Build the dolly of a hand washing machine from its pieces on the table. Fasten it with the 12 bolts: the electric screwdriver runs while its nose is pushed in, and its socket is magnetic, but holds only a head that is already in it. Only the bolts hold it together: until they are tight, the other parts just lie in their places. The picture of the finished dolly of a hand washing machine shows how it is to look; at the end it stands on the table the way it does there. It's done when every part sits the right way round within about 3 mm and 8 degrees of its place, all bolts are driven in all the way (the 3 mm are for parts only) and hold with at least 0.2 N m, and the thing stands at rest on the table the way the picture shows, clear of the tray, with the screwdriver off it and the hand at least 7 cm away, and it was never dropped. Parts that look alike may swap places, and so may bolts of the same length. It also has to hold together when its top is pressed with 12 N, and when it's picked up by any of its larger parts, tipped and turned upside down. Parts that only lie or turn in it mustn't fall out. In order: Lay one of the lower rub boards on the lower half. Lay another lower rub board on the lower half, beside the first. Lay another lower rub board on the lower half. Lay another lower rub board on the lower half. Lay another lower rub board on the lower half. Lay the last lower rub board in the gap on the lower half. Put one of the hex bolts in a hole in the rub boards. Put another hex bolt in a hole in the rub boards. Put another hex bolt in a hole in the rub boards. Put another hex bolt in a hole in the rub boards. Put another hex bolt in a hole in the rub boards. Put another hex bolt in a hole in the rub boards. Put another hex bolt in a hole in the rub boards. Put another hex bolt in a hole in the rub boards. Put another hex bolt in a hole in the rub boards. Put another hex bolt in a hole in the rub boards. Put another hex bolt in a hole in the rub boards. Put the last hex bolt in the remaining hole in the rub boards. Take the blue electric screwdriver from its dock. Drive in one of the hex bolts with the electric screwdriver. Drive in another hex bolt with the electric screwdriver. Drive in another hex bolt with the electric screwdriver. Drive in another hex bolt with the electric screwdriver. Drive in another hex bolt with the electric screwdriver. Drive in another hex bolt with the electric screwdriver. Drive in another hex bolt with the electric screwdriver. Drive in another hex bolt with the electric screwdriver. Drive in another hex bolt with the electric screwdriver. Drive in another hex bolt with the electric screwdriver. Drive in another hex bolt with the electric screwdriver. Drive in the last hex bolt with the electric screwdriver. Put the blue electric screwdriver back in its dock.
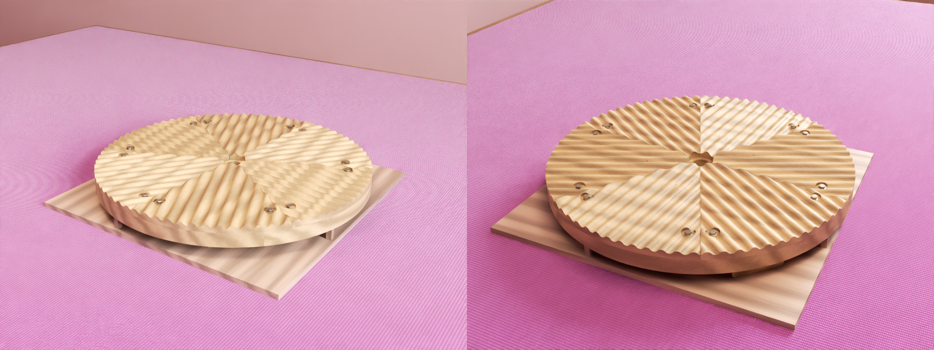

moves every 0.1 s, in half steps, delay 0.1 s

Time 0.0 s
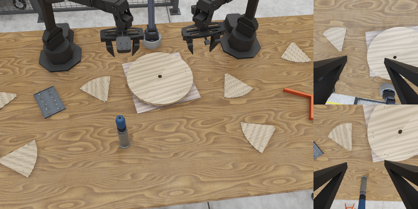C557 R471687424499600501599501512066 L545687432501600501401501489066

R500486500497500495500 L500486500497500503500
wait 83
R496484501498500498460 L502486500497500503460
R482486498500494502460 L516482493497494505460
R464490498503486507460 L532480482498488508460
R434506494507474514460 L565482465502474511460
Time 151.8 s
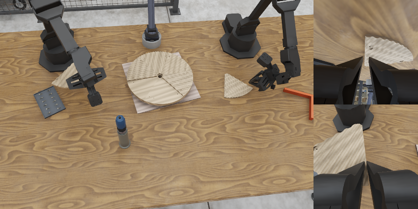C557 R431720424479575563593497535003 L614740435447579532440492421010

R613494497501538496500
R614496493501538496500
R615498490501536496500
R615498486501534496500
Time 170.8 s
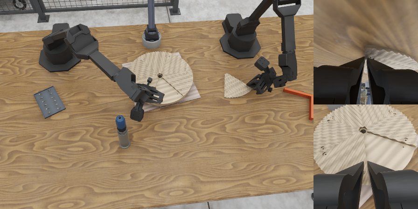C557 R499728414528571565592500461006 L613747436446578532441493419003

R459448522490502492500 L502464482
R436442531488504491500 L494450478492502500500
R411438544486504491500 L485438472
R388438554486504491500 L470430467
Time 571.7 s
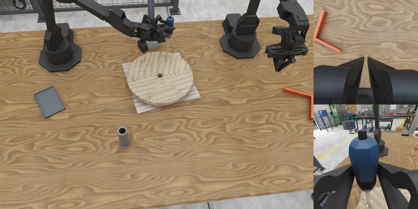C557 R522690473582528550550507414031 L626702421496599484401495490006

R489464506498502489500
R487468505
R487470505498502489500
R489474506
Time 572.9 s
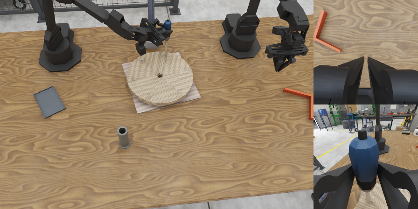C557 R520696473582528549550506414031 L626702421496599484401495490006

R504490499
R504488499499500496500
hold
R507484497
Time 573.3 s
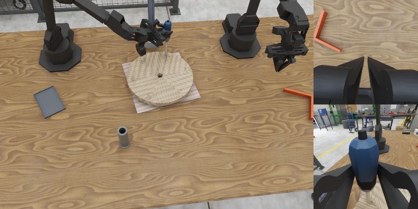C557 R520696473582528549550506414031 L626702421496599484401495490006

hold
hold
hold
R504484499
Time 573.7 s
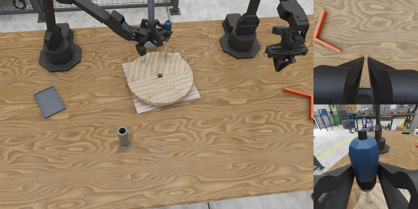C557 R520696473582528549550506414031 L626702421496599484401495490006

hold
hold
hold
R502488498499500496500
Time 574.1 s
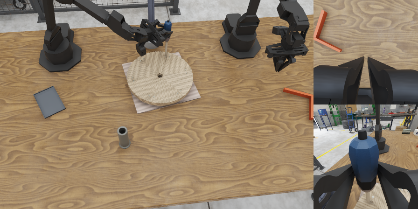C557 R520696473582528549550506414031 L626702421496599484401495490006

R500492498
R498500498500500498500
R498506498498500500500
R498514500498498502500
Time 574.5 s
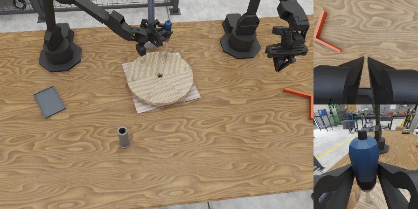C557 R520696473582528549550507413031 L626702421496599484401495490006

R496520499
R497524497495498503500
R497524497
R497524497
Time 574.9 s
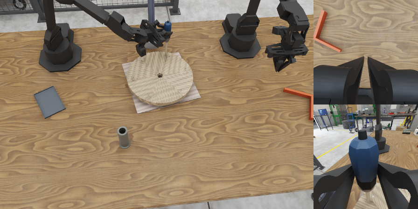C557 R520697473582528550550506414031 L626702421496599484401495490006

R497524497
R497524497
hold
R497524497
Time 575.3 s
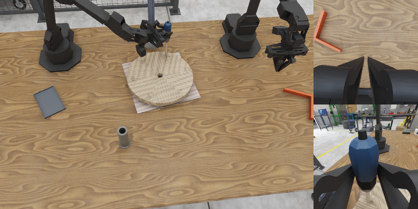C557 R520698473582528550550506414031 L626702421496599484401495490006

hold
R497524497
hold
R497524497
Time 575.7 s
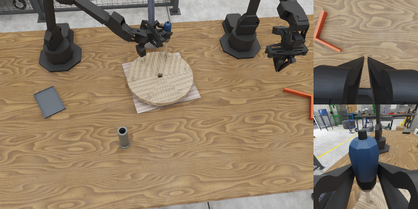C557 R520698473582528550550506414031 L626702421496599484401495490006

hold
R497526497
hold
hold
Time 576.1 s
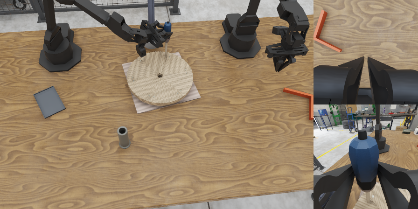C557 R520698473582528549550506413031 L626702421496599484401495490006

hold
hold
hold
hold
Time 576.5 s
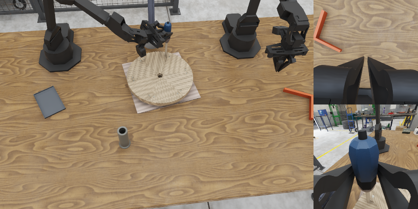C557 R520698473582528549550507413031 L626702421496599484401495490006

R494526499
hold
hold
hold
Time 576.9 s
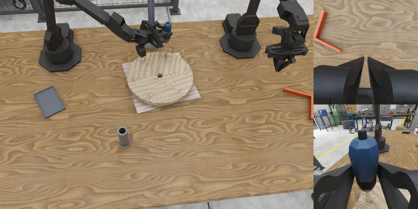C557 R520698473582528549550507413031 L626702421496599484401495490006

hold
hold
R496526499
hold
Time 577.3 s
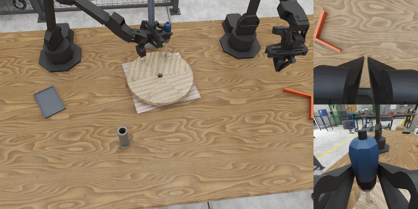C557 R520698473582528549550506413031 L626702421496599484401495490006

hold
hold
hold
hold
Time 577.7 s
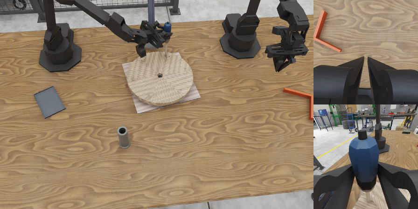C557 R520698473582528549550506413031 L626702421496599484401495490006

hold
hold
hold
R497526497
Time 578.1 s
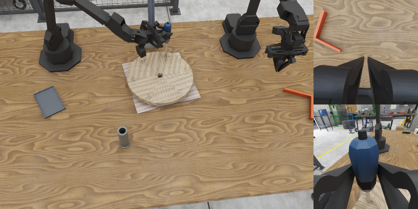C557 R520698473582528549550506414031 L626702421496599484401495490006

hold
hold
R497526497495500505500
hold
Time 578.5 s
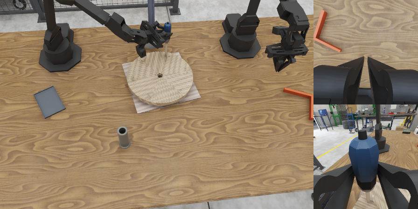C557 R520698473582528550550506414031 L626702421496599484401495490006

hold
hold
hold
hold
hold
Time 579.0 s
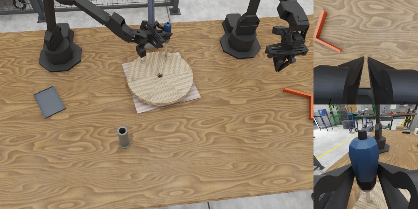C557 R520698473582528549550506413031 L626702421496599484401495490006

hold
R497520497495500503500
R497508497494500501500
R498494498494500499500
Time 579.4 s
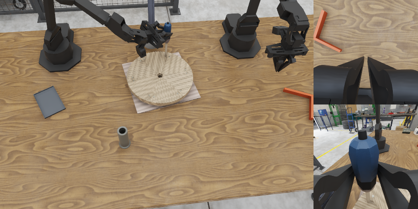C557 R520698473582528549550506413031 L626702421496599484401495490006

R498476498495500495500
R498462498495500493500
R498456498496500491500
R500450498498500489500
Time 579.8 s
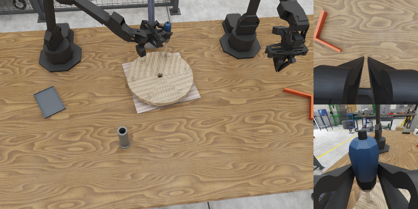C557 R520698473583528549550506413031 L626702421496599484401495490006

R500446498
R500440500
R500434500
R498426498
